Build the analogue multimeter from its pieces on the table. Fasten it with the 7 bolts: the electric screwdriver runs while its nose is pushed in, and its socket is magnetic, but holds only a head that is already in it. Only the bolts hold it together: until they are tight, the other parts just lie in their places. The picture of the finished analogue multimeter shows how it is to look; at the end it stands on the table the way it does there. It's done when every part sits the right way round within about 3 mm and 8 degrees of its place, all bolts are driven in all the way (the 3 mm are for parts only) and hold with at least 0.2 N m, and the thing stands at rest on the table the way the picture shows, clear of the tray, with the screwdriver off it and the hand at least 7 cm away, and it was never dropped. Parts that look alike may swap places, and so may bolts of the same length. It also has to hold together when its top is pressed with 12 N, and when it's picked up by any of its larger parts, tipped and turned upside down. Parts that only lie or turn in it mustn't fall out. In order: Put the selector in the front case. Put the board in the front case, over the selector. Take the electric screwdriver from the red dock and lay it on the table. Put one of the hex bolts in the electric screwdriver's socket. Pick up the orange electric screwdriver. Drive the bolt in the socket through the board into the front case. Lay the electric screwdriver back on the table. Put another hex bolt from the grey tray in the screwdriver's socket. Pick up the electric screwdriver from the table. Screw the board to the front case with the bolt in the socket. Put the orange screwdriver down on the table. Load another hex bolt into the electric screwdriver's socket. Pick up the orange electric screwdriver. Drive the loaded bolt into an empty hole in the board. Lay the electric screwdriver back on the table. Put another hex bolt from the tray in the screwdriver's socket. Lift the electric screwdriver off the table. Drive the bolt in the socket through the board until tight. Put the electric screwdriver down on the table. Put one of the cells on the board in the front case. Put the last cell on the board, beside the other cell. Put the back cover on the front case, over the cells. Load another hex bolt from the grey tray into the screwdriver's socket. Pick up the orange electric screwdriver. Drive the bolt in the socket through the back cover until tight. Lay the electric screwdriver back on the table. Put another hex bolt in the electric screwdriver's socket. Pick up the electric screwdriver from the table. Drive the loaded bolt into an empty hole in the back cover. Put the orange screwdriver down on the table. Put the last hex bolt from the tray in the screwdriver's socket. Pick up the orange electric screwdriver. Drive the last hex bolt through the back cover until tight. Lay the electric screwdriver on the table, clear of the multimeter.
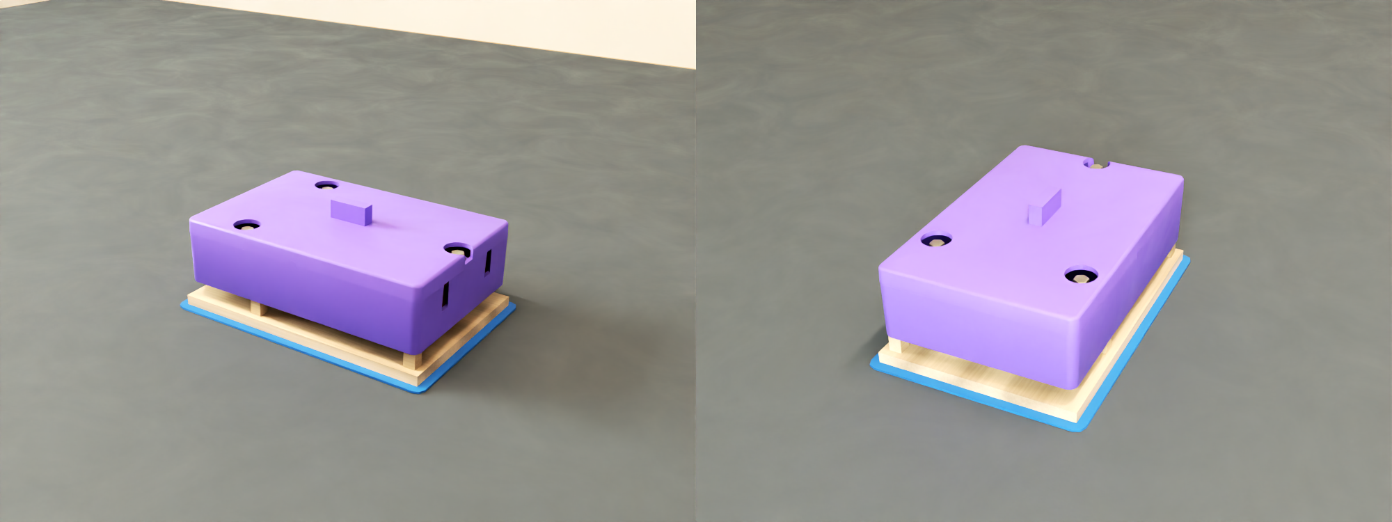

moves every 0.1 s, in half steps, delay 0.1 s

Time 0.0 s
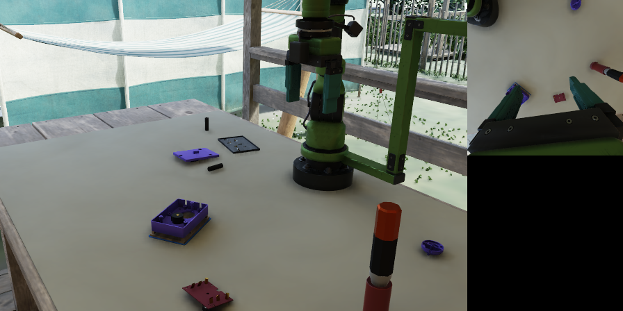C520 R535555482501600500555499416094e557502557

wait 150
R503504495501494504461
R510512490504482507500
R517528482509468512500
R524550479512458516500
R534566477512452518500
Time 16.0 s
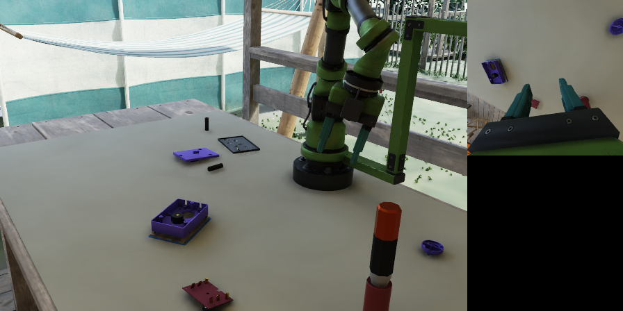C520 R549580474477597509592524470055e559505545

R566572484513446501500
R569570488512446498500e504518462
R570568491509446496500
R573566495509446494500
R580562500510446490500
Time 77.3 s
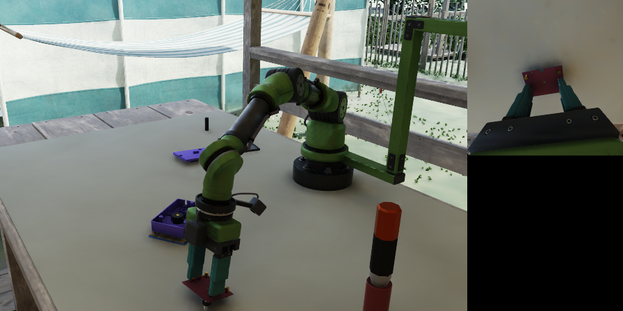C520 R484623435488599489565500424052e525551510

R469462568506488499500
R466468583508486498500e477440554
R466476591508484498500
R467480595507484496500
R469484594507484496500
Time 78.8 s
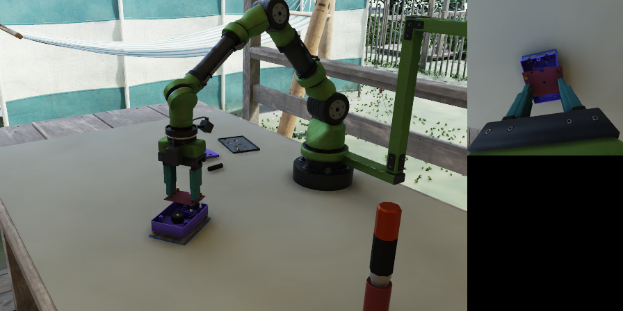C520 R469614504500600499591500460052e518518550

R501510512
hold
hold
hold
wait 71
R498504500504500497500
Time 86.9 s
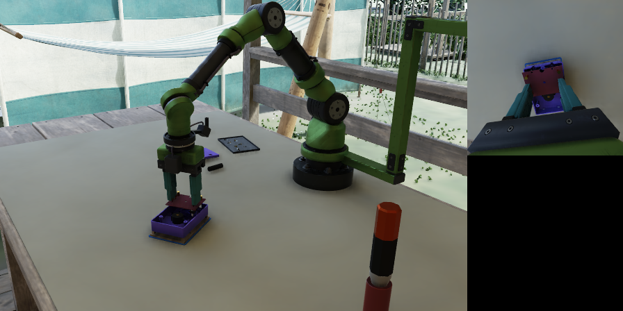C520 R469618507503600506592499461052e516520549

R500510500509502496500
R500512498507500496500
R499512496
R500510498502500500500
R500508500
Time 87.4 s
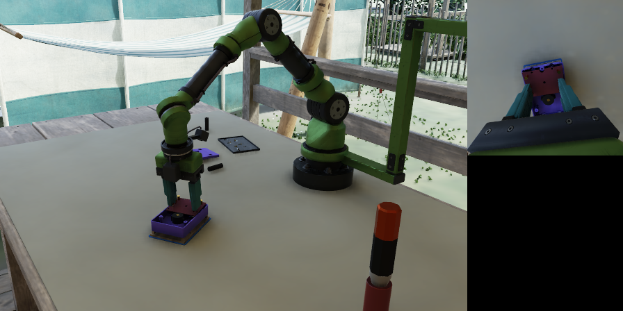C520 R469621506506599512592499460052e514523545

R500506500
R500504502
R500502502
R501502504
hold
R503502504
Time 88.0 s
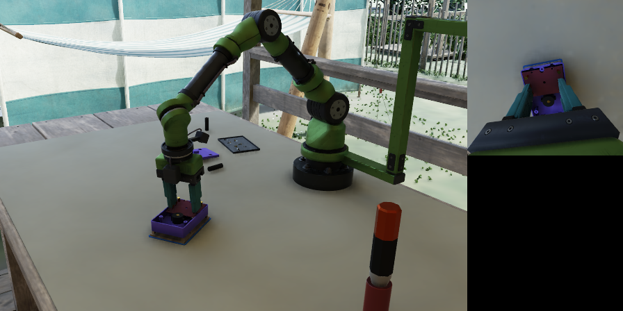C520 R470622506506599512592499460052e514524545

R503502504
R501504504494500501500
R500504502491500504500
R500502502489500506500
R500502500489500506500
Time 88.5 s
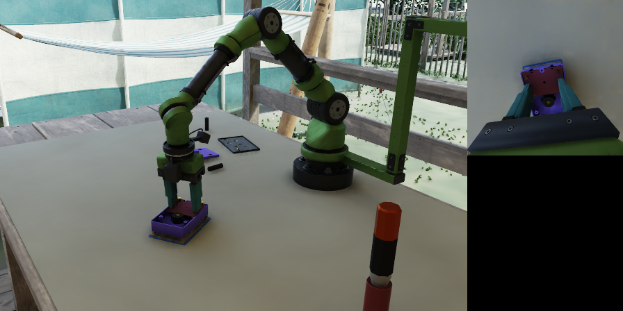C520 R470622507504600507592499460052e515521548

R500504500
R500506500498498500500
R500510500
R500510500500500500500
R498506500
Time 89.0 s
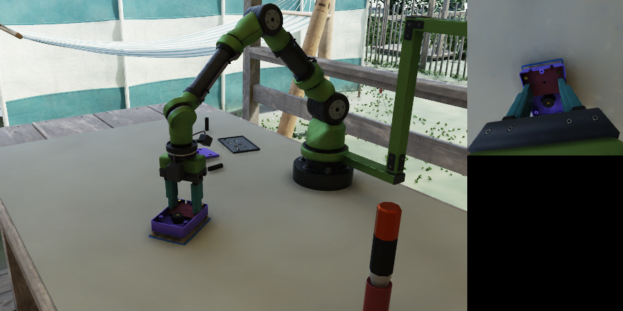C520 R470624507502600503592499461052e514521549

R496502503
R496502501
hold
R498502500
R500502502
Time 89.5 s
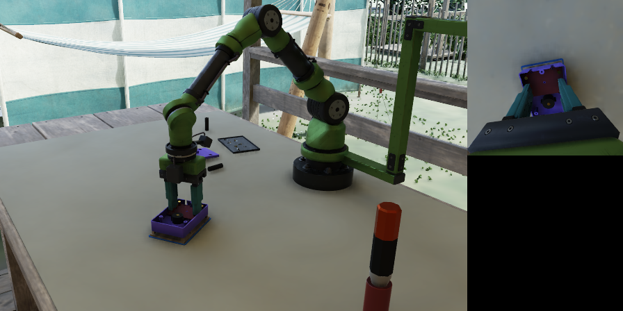C520 R470624507502600503592499460052e514521549

hold
hold
hold
R500504500
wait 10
R498502500
R498500500500500500514
R498500500500500500504
hold
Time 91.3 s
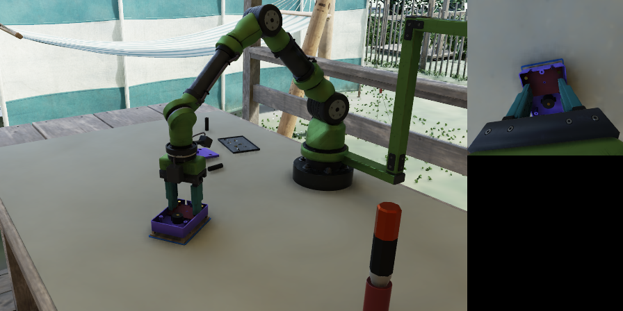C520 R470624507502600503592499461052e514521549

hold
hold
hold
hold
hold
R500500500
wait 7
R500498500
R500490500
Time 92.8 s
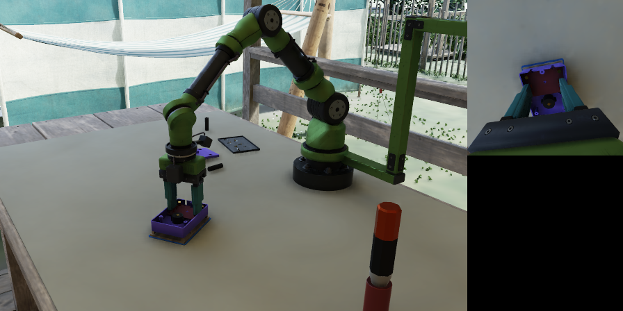C520 R470624507502600503592499460056e514521549

R500480500
R500474500
R502476500
R502486500
hold
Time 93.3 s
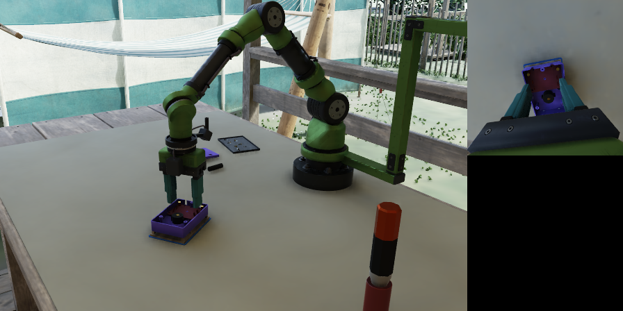C520 R470619507502600503592499460056e516519550

R500500500
hold
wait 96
R503498495500502498500
R514486481495512495500
R529474463492522491500
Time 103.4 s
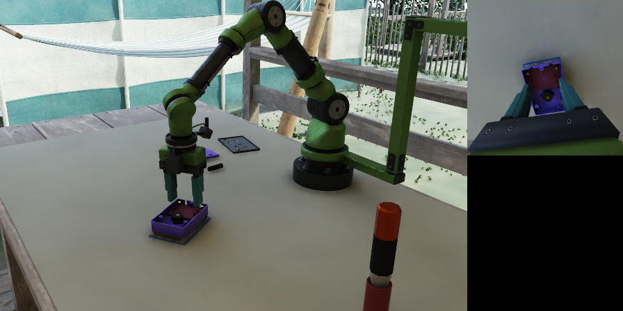C520 R471618505504600501590497457056e517519550

R548474445487534486500
R561484430486544481500
R565492421484550475500
R568494414486552472500
R571490411488552470500
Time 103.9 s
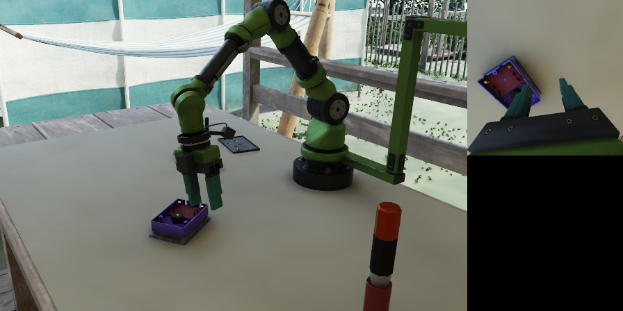C520 R485613489518597486568478430056e519518548

R575488411489552468500
R574486413491552465500e499508484
R572486413493552465500
R572484415496552462500
R575480419498550460500
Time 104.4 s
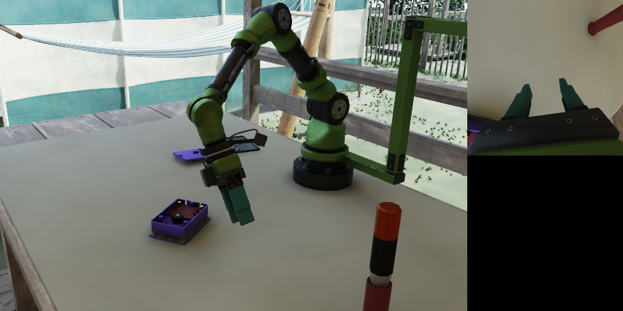C520 R504610465535587466518458411056e519521542

R573474421499550457500
R574470423501550455500
R574470423502548453500
R576470425504546450500
R577470427506544450500
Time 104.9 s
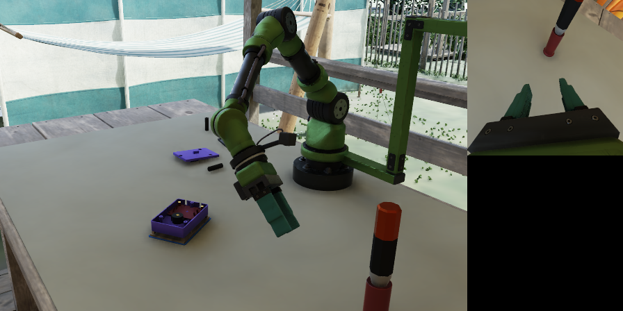C520 R524603443549570448460465415056e522522536

R573470429506542450500
R568472435507538454500
R561476442508530460500
R551482452504520471500
R538492465502514481500
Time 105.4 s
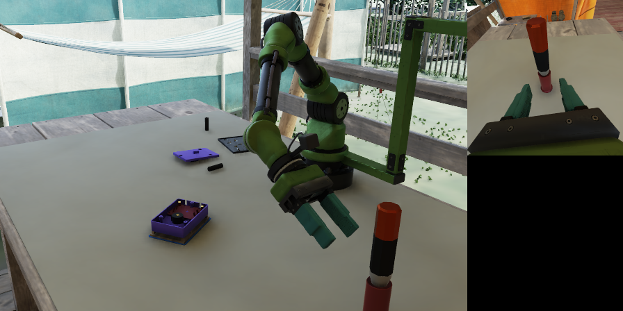C520 R543595426555552435425496434056e525525529

R519498482
R505498495500502498500
hold
R498500500500500500500
R500500500
hold
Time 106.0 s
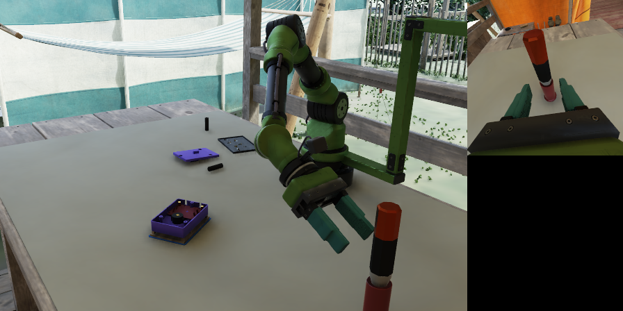C520 R546595422555550433422501437056e526526527

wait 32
R504502497
R512506489500504500500
R518510480500506500500
R522512477500506500500
R521510475
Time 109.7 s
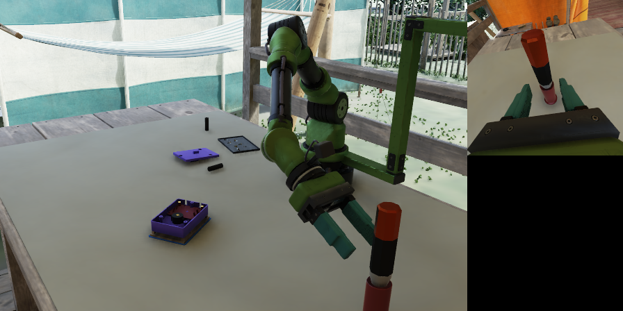C520 R549596420553550431420501439056e527527526

R521508473500502500500
R521504473500502500500
R519500475
R514498481
R506498489
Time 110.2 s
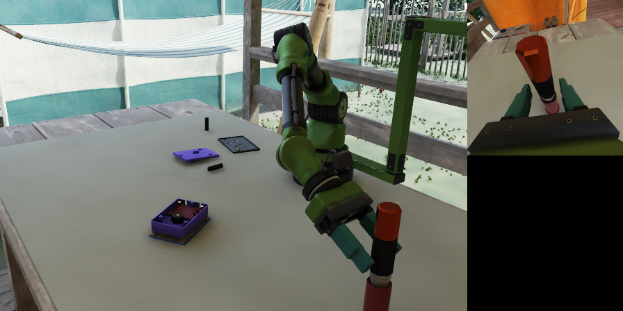C520 R554597413552550430419501441056e530530521

R501500496
hold
R500500500500500500460
R500500502500500500460
R500500500500500500460
R500500500
hold
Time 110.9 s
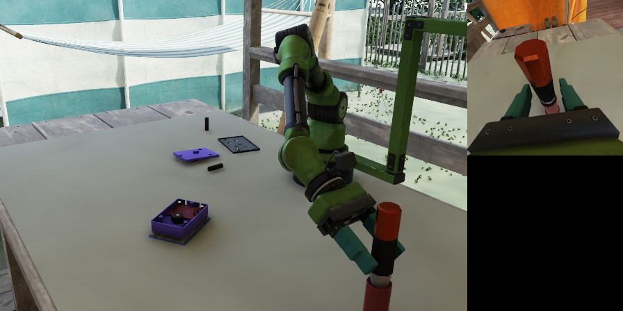C520 R555597412552550430419501441042e531531520

R500500500500500500460
R500500500500500500490
R500500500500500500490
R500500500500500500490
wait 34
R500484500
R502458502
R502434502
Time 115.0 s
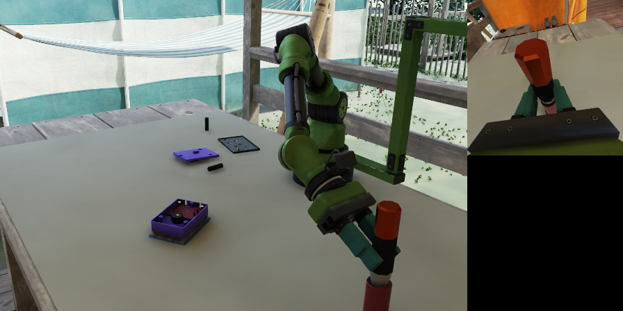C520 R555596412552550430419501441033e531530520

R500428500
R498428498
R500426498
R500426500
R498430502
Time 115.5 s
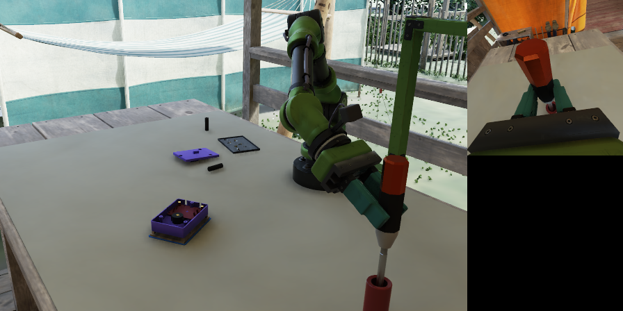C520 R555577412552550431420501441033e537523524

R481450514508504500500
R445480530521508502500
R417502544528512504500
R407508552530514508500
R406514557533514509500
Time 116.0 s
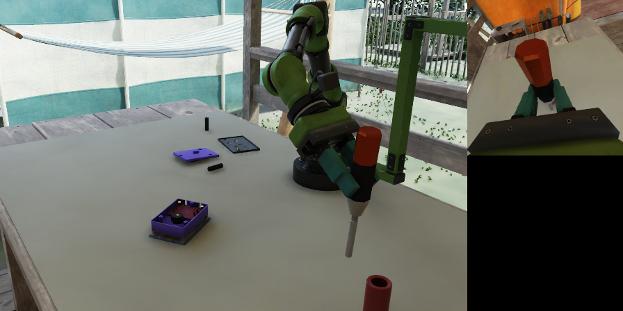C520 R543570419546562436416508447033e540518528

R404518559533514511500
R404524559531514512500
R402528559531516512500
R405532563531516512500
R410532566531516512500
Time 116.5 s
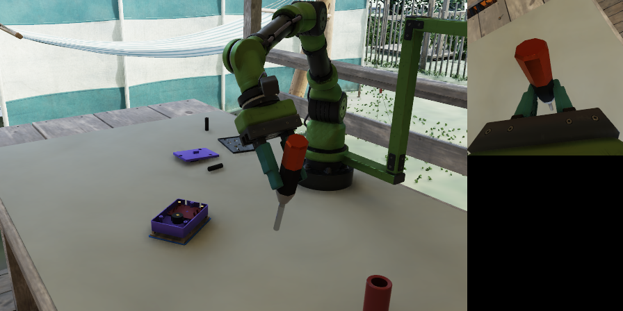C520 R517576435530583453408512462033e538518530

R414532569529516510500
R418530568529518510500
R421530572529518510500
R423532573529516510500
R422534576531518510500
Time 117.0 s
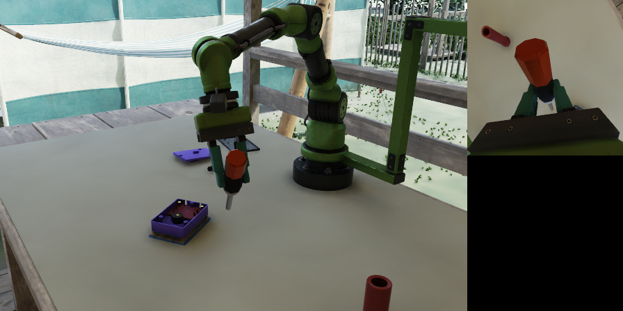C520 R495584454516595474402511481033e535519529

R426534575528518508500
R427538579528518508500
R427540581528520508500
R431540580528520506500
R437538579526520505500
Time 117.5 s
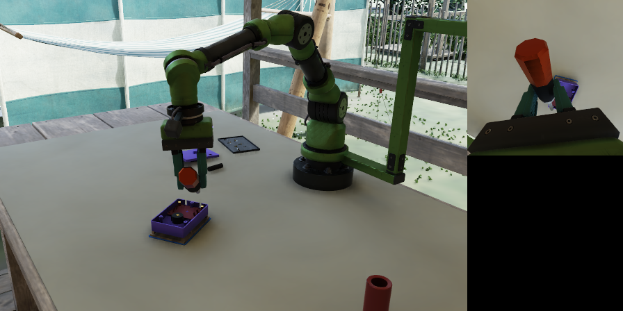C520 R475595475506600498400506501033e530524527

R441538580525520503500
R445540581525522503500
R448540582525522503500
R449540586525522501500
R449540586524522497500
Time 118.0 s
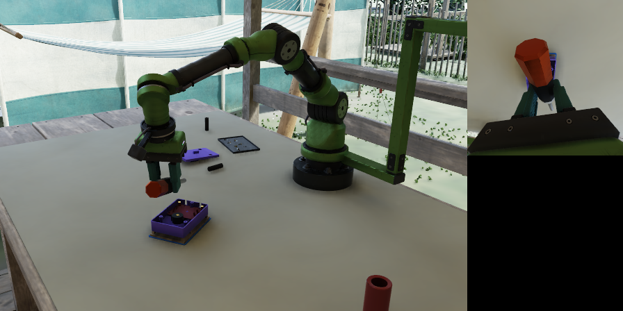C520 R460606497505598521402501521033e522531525

R452540584524522497500
R456542583522520495500
R459546586521520494500
R462548582519520492500
R468544570516516490500
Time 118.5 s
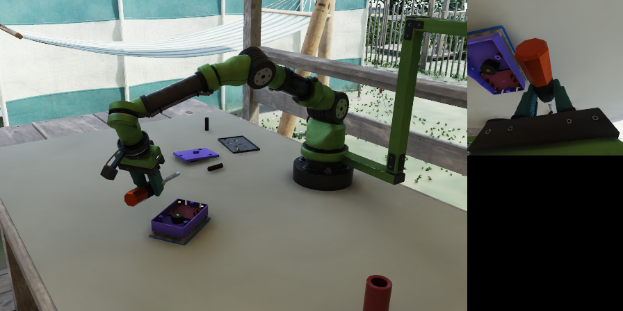C520 R448618520516591539408499540033e510544526

R479540547511510494500
R491538524505506497500
R498526509
hold
hold
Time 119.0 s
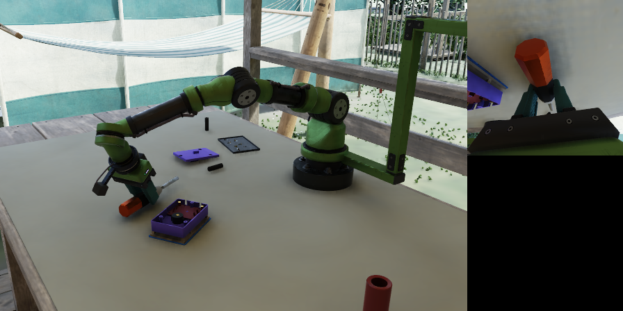C520 R444628529523587543412500547033e501556528

R500498498502500500500
hold
R500498500
hold
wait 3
R500502498
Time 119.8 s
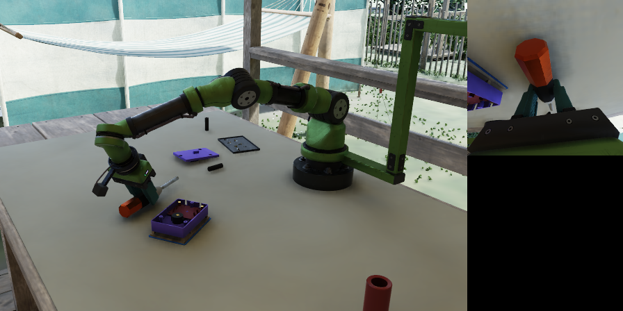C520 R444628529523587544412500547033e501557528

R500506498
R500508500
R500508500
R500508500
R498506498
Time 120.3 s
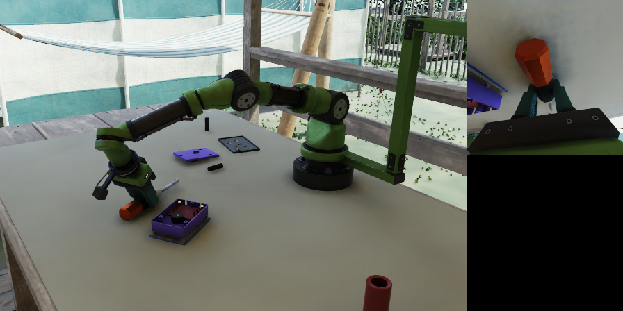C520 R444630529523587544412500547033e501558528

R500498500
hold
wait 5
R500500500500500500515
R500500500500500500513
hold
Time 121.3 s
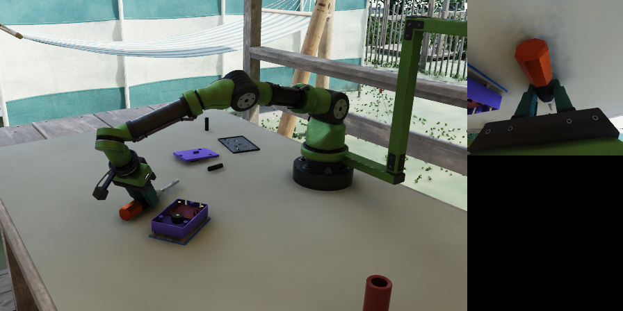C520 R444630529524586544412500547033e501558528

hold
hold
hold
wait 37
R500498500
R498480500
